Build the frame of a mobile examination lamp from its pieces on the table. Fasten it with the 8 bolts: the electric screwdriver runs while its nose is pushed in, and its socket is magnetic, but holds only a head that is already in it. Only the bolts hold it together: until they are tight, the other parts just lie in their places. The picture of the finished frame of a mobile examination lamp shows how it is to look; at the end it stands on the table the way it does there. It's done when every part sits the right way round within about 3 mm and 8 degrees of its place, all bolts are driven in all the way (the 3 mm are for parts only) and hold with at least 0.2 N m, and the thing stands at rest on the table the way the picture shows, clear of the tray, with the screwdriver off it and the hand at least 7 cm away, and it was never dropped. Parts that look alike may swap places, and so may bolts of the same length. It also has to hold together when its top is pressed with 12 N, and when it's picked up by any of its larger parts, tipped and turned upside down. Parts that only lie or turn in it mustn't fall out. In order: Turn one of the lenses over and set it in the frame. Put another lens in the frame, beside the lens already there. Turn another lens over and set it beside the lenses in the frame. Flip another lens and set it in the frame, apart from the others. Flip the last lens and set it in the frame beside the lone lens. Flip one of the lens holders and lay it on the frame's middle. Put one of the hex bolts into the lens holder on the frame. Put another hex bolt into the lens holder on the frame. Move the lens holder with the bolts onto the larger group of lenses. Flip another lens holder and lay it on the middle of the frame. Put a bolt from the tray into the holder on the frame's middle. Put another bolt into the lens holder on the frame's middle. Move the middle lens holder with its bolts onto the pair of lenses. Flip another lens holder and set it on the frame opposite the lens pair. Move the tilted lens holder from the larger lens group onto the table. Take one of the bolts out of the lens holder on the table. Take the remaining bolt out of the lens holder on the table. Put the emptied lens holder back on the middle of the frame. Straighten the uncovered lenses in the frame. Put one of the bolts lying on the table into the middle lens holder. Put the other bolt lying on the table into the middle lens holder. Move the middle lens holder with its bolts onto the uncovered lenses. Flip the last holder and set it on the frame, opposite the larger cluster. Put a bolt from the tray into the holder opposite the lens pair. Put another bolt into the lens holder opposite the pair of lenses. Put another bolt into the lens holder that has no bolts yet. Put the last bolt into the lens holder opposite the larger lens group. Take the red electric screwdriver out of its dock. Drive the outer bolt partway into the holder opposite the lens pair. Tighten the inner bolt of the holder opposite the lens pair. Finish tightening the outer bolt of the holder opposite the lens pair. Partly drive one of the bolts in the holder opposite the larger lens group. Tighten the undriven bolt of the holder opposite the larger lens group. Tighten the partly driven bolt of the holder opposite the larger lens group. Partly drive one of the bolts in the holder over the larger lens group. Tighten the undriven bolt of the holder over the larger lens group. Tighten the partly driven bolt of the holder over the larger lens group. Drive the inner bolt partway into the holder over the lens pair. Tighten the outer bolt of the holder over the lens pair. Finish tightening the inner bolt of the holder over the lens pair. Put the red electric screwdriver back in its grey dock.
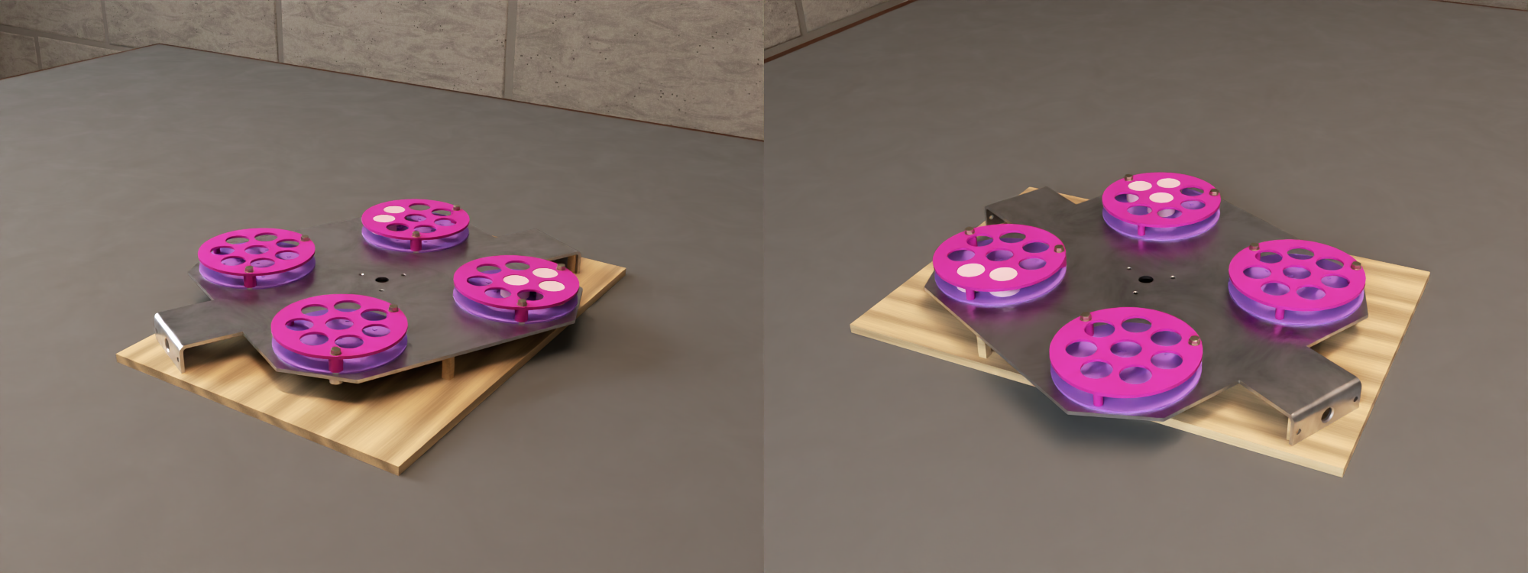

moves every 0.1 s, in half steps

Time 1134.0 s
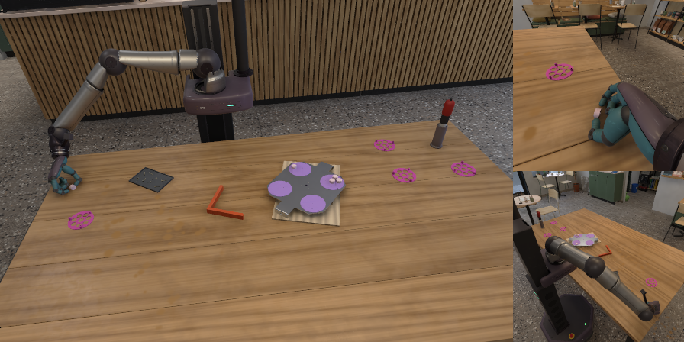C539 R314721502551582474454500411016t517525607i517568608m506544572r490541563l478540558e357626577

Rm500500502r500500502l500500502
Rr500500502l500500501
Rl500500501
Rr500499501
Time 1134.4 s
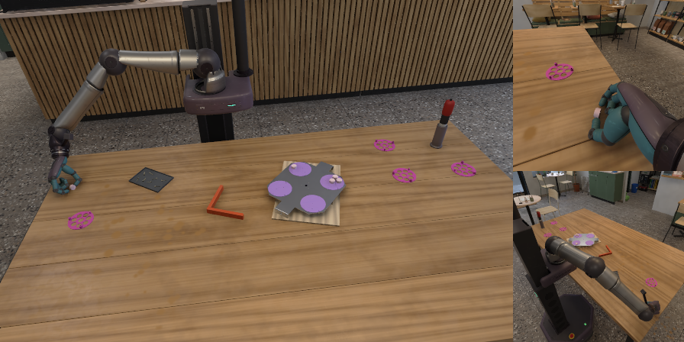C539 R314721502551582474454500411015t517526607i517568608m506544574r490541565l478539559e357626577

Rr500499501
hold
hold
Rr500500501
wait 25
R503498500501500502500
R503498500503500508500
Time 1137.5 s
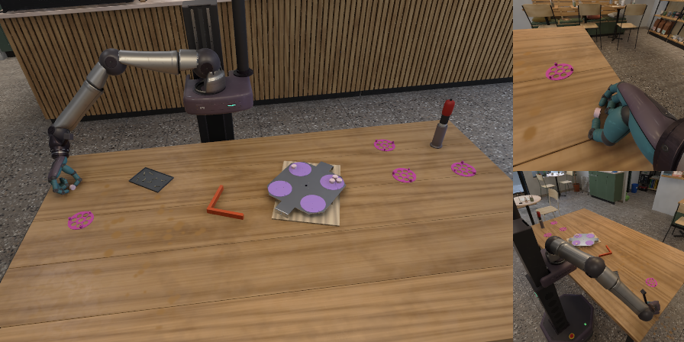C539 R314721502551582474454500411015t517526607i517568608m506544574r490540566l478539560e357626577

R504496502508500514500
R504496502512500523500
R507494503516500533500
R507494503519500540500
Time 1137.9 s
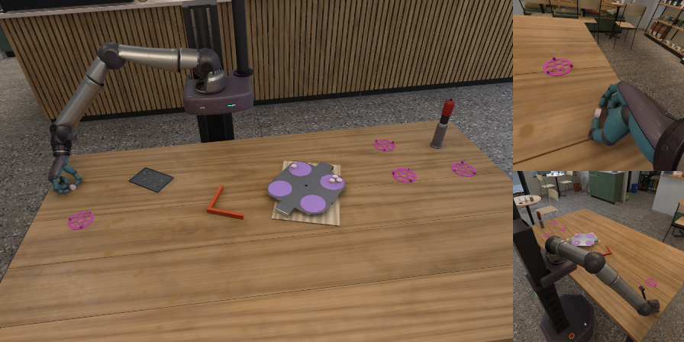C539 R314721502542588478454500411015t517526607i517568608m506544574r490540566l478539560e358620576

R506494501522500544500
R506496501523500545500
R504496499523500545500
R506498501523500545500
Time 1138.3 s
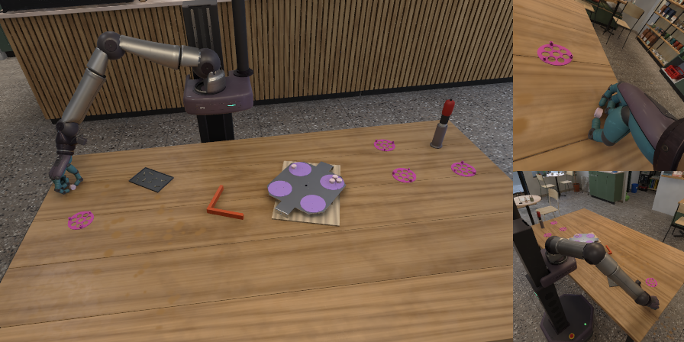C539 R313721502520597490454500411015t517526607i517568608m506544574r490540566l478539560e361610574

R507498500523500545500
R506498501523500545500
R504498499523500545500
R504496499523500545500
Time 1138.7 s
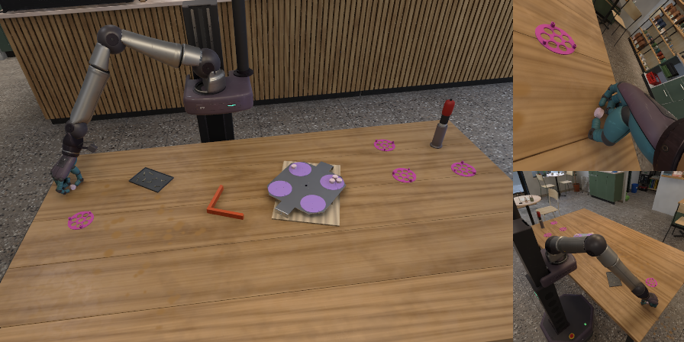C539 R313721503493600504454500411015t517526607i517568608m506544574r490540566l478539560e365603570

R504498499523500545500
R506498501523500545500
R506500501523500545500
R504498499524500547500e535492435
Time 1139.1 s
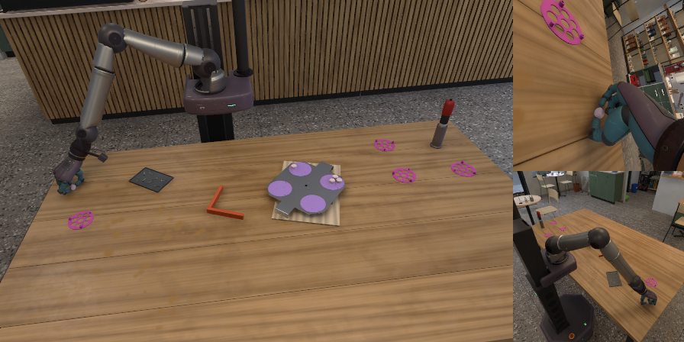C539 R312721503470594516454500411015t517526607i517568608m506544574r490540566l478539560e370599562

R503498500524500547500
R503498500524500547500
R504500502523498545500
R504500502522500544500
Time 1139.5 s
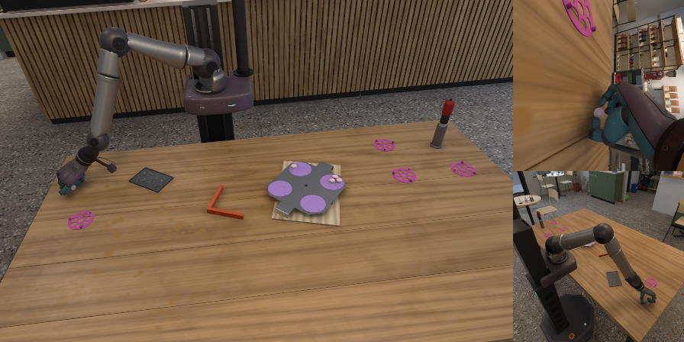C539 R312720503448581527454500411015t517526607i517568608m506544574r490540566l478539560e375600551

R504500502521500539500
R503498500516500533500
R503498500512500523500
hold
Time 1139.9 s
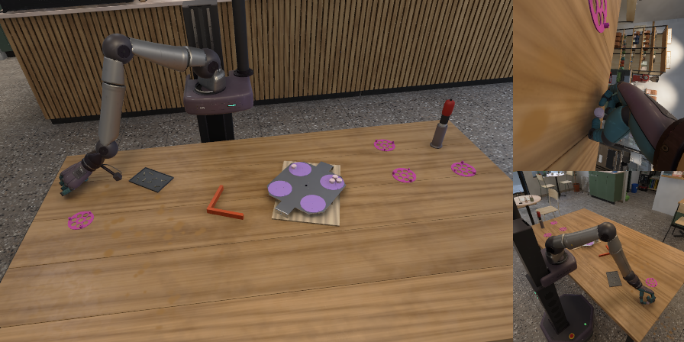C539 R312720503435569534454500411015t517526607i517568608m506544574r490540566l478539560e379603543

R501498502503500508500
hold
hold
hold
hold
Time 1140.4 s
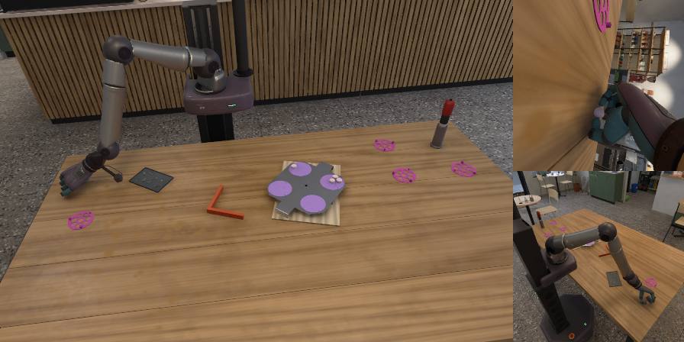C539 R312720503434567534454500411015t517526607i517568608m506544574r490540566l478539560e380603541

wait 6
Rt500505500i500495500
hold
Ri500495500
Ri501494500
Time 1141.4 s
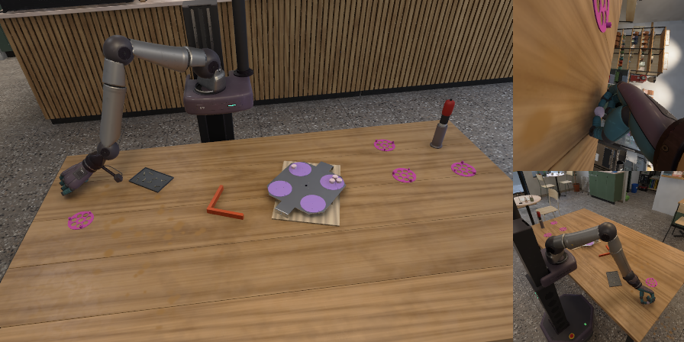C539 R312720503434567534454500411009t517530607i518564608m506543574r490540566l478539560e380603541

Rt500501500i500497500
Rt500499499i500498498r500500499
Rt500501498i500498498m500500497r500500497l501500497
hold
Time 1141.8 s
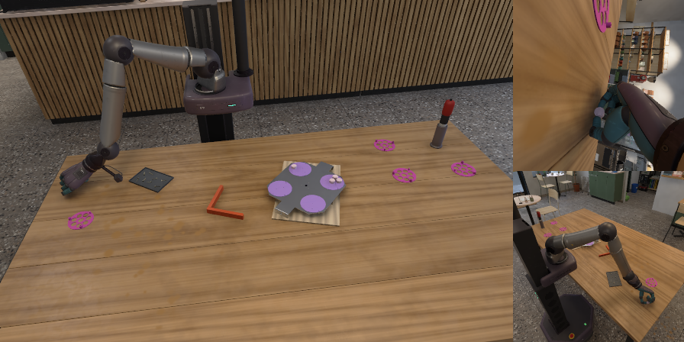C539 R312720503434567534454500411009t517529606i518562608m506544573r490540565l479539559e380603541

Rt501504499i501497499m500500497r500500497
Rm500500497r500500497l500500498
Rm500500497l500500498
Rt500502499i500496499m500500497r500501497l500501498
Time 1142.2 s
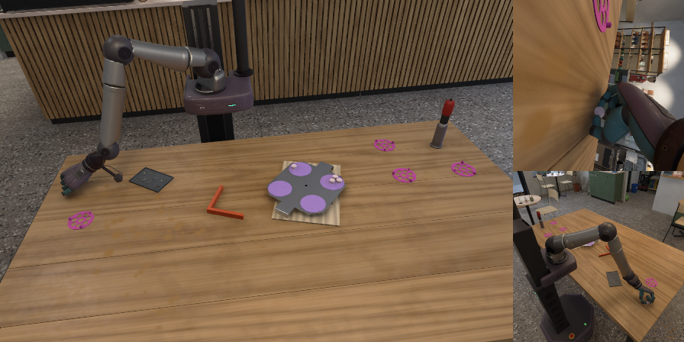C539 R312720503434567534454500411007t518531606i518562608m506544568r490540561l479539555e380603541

hold
Rl500501499
Rr500501499
hold
R501498502499500498500
R503494500496500495500
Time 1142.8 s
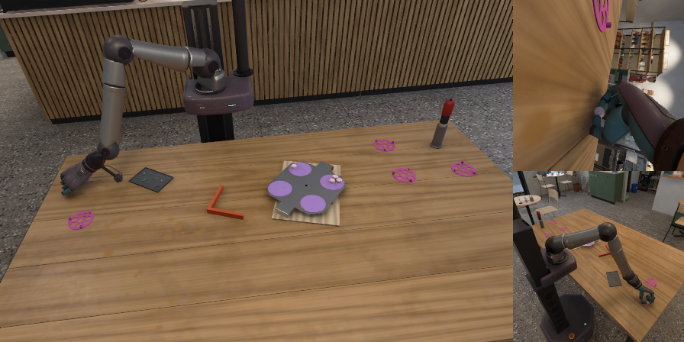C539 R312720503434567534454500411007t518531606i518562608m506544567r490542559l478541554e380603541

R501492502493500487500
R502488503489500478500
R501490504485500469500
R501492502480500462500
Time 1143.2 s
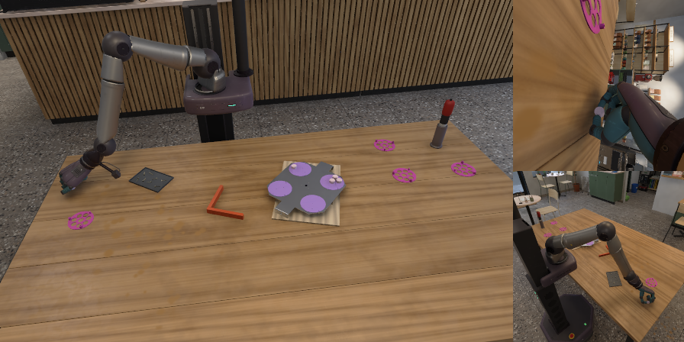C539 R312719503439573532454500411007t518531606i518562608m506544567r490542559l478541554e379600545

R500494503479500458500
R498494501478500456500
R500494503477500455500
R500494503476500456500
